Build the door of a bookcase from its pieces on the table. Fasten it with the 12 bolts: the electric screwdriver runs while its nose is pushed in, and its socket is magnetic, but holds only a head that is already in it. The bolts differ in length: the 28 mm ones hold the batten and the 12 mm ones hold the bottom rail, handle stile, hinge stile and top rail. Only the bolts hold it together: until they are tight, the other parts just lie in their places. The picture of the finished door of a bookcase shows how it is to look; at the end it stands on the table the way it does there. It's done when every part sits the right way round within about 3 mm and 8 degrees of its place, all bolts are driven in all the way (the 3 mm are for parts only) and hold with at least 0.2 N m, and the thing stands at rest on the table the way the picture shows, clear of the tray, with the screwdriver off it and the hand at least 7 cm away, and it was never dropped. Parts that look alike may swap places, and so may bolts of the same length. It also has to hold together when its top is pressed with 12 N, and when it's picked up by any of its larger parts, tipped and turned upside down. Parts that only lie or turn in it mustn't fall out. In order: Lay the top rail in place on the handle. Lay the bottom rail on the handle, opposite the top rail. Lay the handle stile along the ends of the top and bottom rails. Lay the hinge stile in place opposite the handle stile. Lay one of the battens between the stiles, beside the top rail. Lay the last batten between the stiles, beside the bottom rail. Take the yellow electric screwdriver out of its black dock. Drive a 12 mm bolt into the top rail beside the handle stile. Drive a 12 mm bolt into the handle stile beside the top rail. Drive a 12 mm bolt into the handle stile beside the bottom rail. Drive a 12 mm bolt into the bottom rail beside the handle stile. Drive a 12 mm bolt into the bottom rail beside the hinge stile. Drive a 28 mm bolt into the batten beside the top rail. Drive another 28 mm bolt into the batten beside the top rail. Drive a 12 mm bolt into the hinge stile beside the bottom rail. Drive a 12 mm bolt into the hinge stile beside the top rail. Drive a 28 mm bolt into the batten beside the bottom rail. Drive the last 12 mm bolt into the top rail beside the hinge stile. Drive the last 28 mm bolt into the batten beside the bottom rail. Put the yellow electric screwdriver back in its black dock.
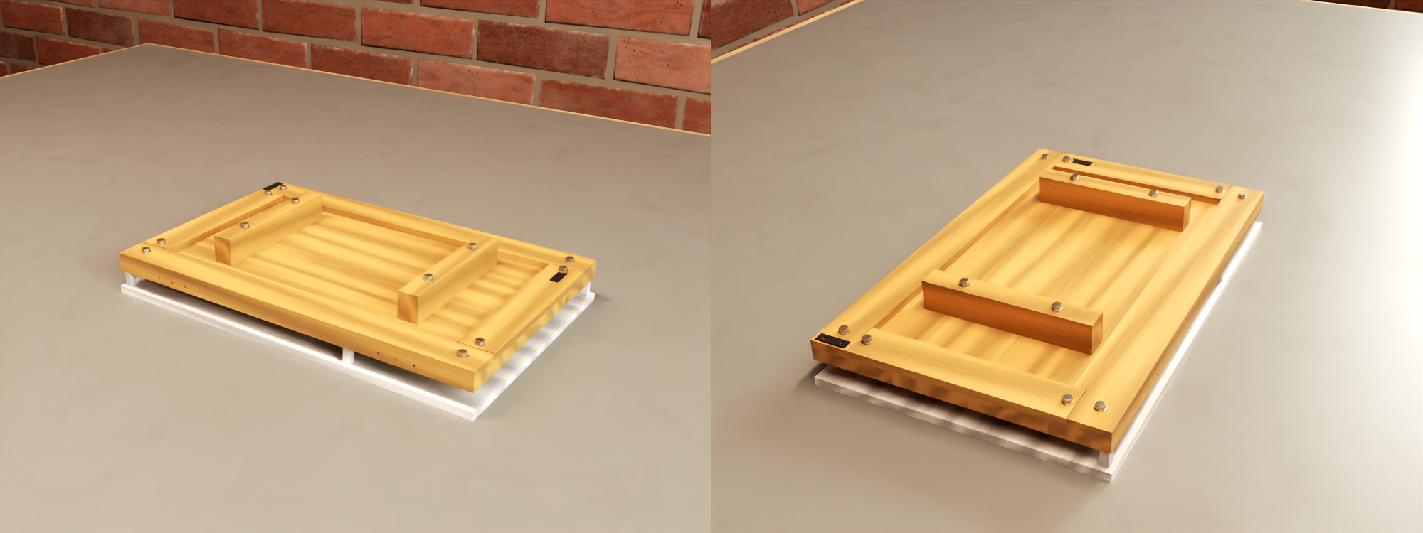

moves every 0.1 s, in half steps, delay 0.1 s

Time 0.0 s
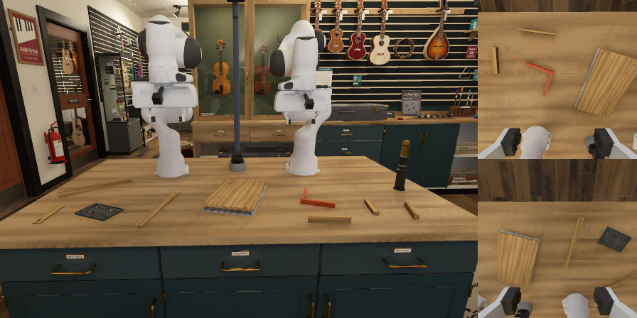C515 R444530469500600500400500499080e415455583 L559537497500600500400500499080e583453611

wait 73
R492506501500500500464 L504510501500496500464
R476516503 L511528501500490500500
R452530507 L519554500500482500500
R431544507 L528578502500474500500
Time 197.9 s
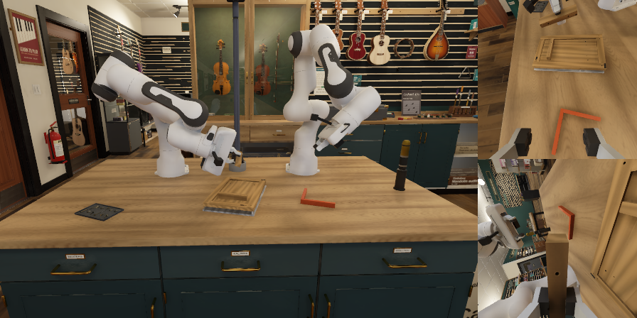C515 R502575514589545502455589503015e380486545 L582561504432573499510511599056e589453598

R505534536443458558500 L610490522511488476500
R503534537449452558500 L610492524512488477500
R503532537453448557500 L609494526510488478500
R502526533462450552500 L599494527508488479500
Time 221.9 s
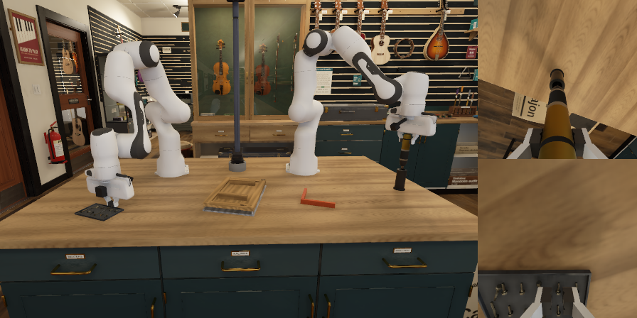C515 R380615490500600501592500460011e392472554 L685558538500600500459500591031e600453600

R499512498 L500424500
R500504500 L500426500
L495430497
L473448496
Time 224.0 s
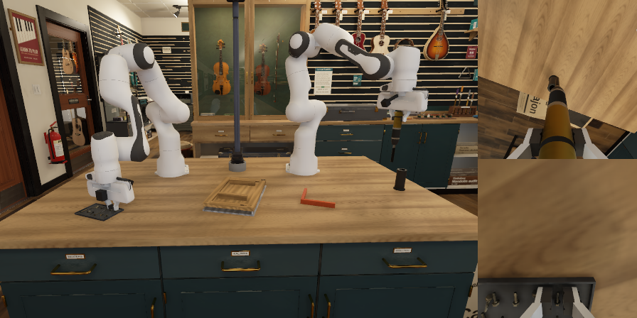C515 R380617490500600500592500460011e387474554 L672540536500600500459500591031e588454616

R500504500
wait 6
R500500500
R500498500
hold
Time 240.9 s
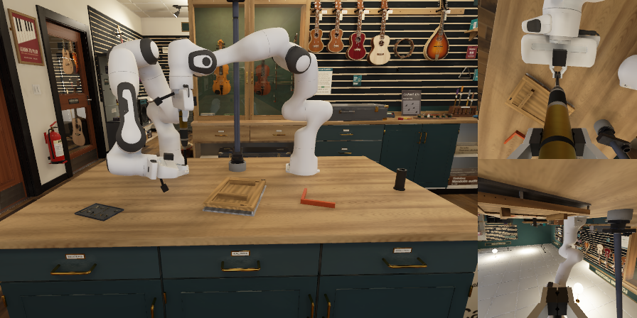C515 R447584518592517535465500594001e391470557 L447535518499600500459499591031e558472563

hold
hold
hold
hold
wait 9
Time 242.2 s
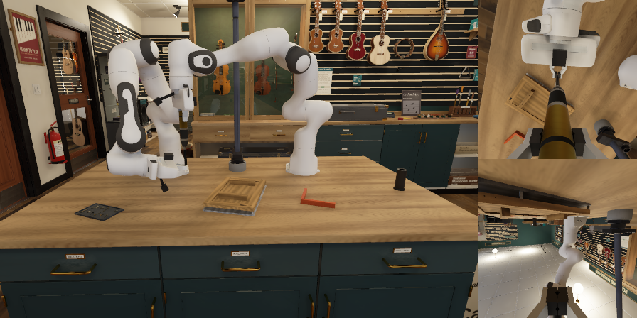C515 R447583518592517535465500594001e391470557 L447535518499600500459499591031e558472563

L500500500
L500496500
R500500500500500500515
hold
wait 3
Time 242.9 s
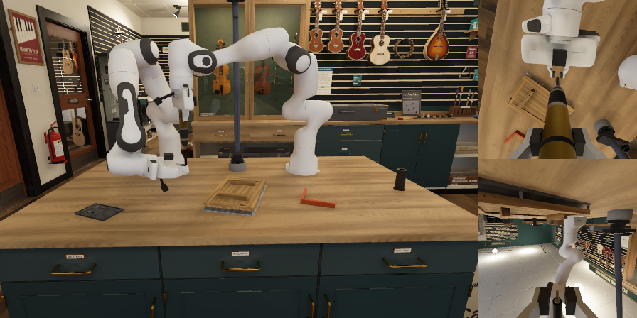C515 R447584518592517535465500594016e391470557 L447535518500600500459499591031e558472563

hold
R491500497e490502501 L509496501
R474500489497500499500 L525494505
R457502482483498499500 L542494501
R447508479458492501500 L560502490
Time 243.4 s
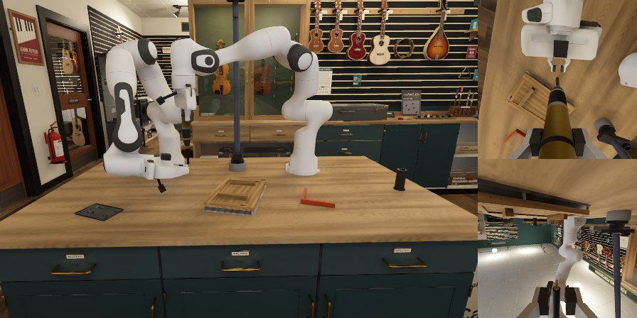C515 R441584516592520534463509593016e388470558 L454534519499600500459500591031e562468566

R446512475437486499500 L573512473
R450516474422478498500 L585522456
R454518473414472500493 L593526450
R456516472412466501500 L598528450
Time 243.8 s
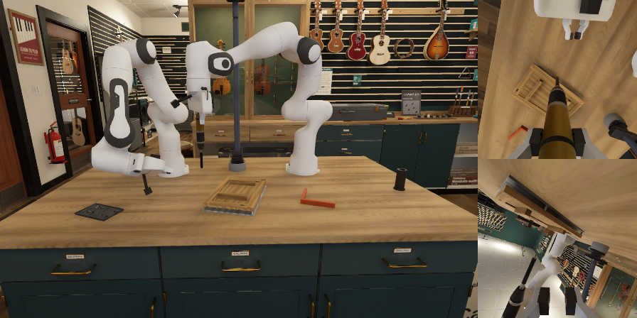C515 R430587510586539533450558564008e388468560 L472540509499600500459499591031e571463571

R454516475413462502500 L597526455
R453518477417458503500 L597528455
R450518476420454504500 L596528451
R450518474422450504500 L595530449
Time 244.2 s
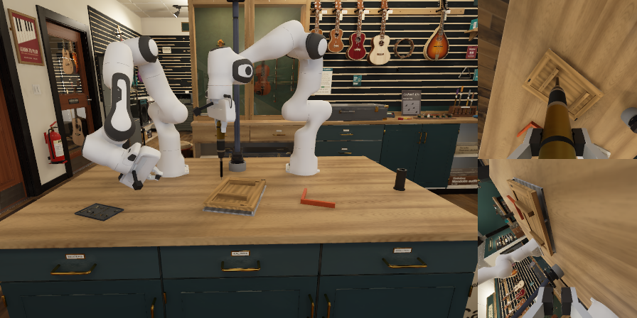C515 R419591505575559528438579500008e389466563 L493546499499600500459499591031e576459577

R450516474424444505500 L589530451
R452516475429440508500e497496509 L575530451
R454518473432438509500 L554530453
R452520473435436508500 L531532459499500498500
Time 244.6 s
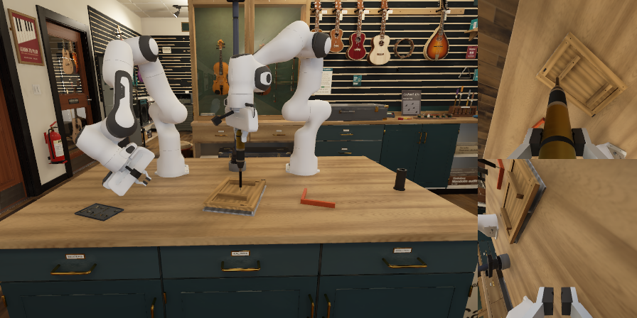C515 R409595499560576523451558435008e388465565 L507553489500600500459499591031e579459575

R450520474440430509500 L514528466
R450518476443428512500 L502518479
R450516476446426515500 L498510488
R450514476450422516500
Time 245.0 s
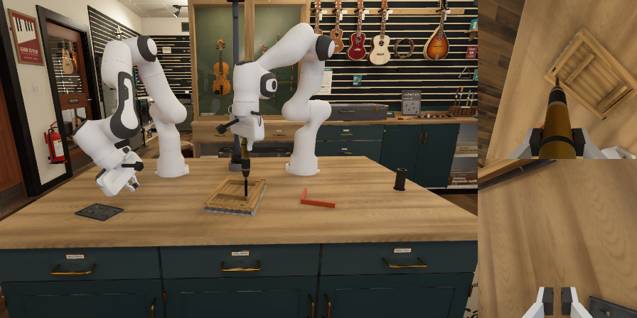C515 R399598494545588517489524404008e387466565 L508557485500600500459500591031e580462569

R450514474455420516500
R450512474460418519500
R450512474464416520500
R450512476469416522500
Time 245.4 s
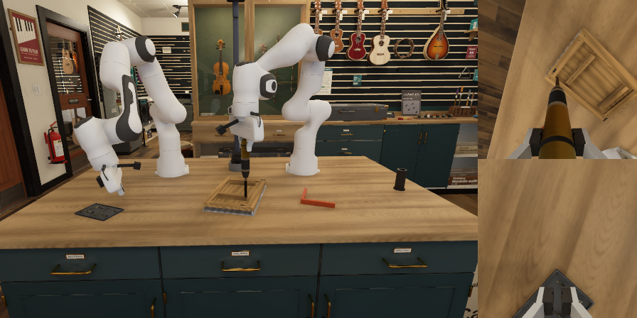C515 R388601488524596510548497412008e385467564 L508557485500600500459500591031e580462569

R451514478474418523500 L499498498
R455518477480420523500
R460524481486432521500 L500498500
R473530488490452516500
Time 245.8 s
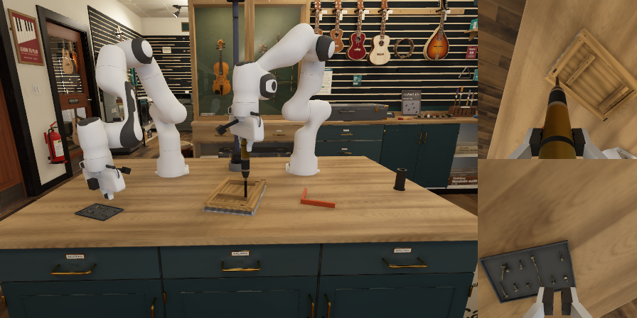C515 R378604483505600503589497455008e383470562 L508557484500600500459500591031e580462569

R483530493495470510500
R493526498
R497516499499498503500
hold
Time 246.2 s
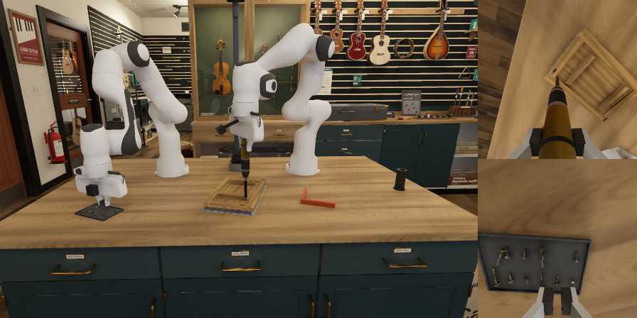C515 R376610482500600501595500468008e381473558 L508557485500600500459500591031e580462569

hold
hold
hold
hold
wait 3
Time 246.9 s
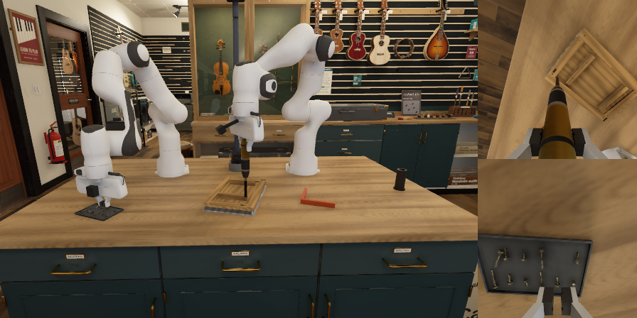C515 R376610482500600500594500467008e381473558 L508557485500600500459500591031e580462569

hold
L499498498
L501502489
L500506481
L500508479
L499508484
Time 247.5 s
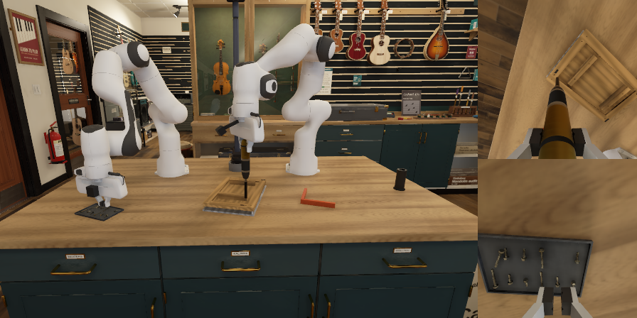C515 R376610482500600500594500467008e381473558 L508558482500600500459500591031e580463566

L501506491
L501508497
L500504500
L498504501
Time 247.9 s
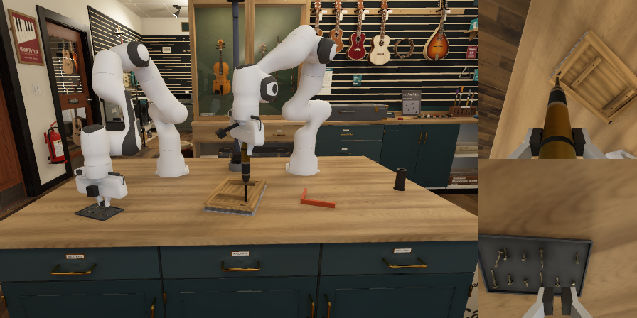C515 R376610482500600500594500467008e381473558 L508560480500600500459500591031e580464564

L498502501
L500504500
hold
hold
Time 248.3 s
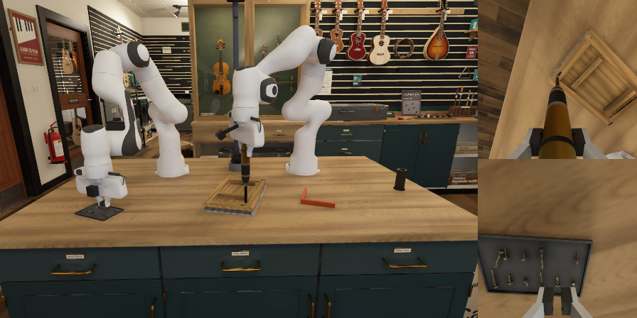C515 R376610482500600500594500467008e381473558 L508561480500600500459500591031e580465564

hold
hold
Le493498504
L500500500
L500504500
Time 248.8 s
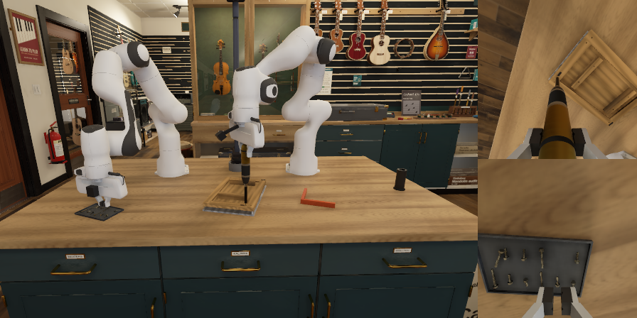C515 R376610482500600500594500467008e381473558 L508561480500600500459500591031e580464564

L500508500
L500510500
L500510500
L500512500
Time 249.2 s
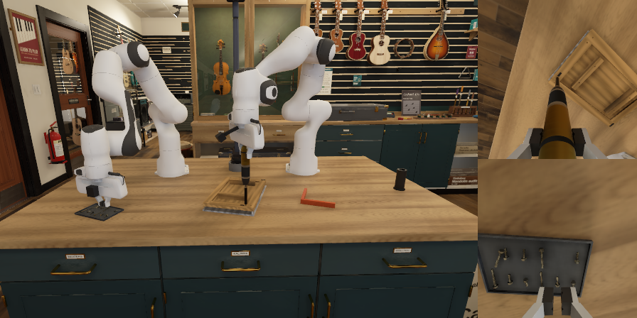C515 R376610482500600500594500467008e381473558 L508563480500600500459500591031e579465563

hold
hold
L503510501
hold
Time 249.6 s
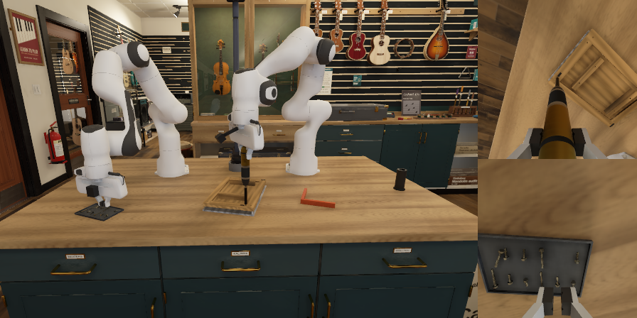C515 R376610482500600500594500467008e381473558 L508563480500600500459500591031e579465563

hold
L502510499
hold
hold
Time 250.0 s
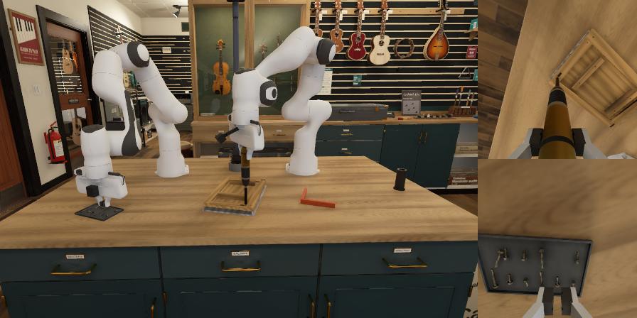C515 R376610482500600500594500467008e381473558 L508564480500600500459500591031e579465563

L501510502
hold
hold
hold
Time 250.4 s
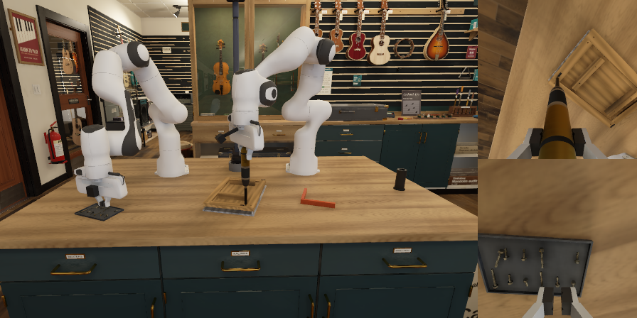C515 R376610482500600500594500467008e381473558 L507564480500600500459500591031e579465563

hold
Le489498506
L502510499
hold
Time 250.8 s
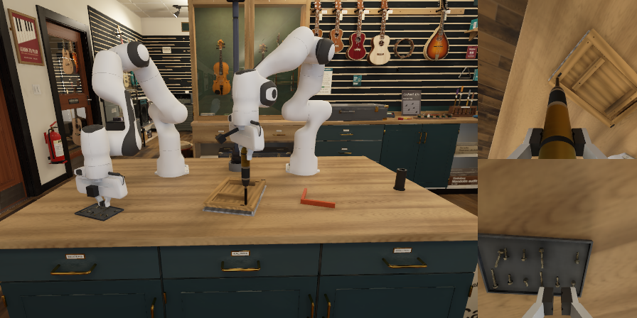C515 R376610482500600500594500467008e381473558 L508564480500600500459500591031e578465564

hold
L501510502
L501512502
hold
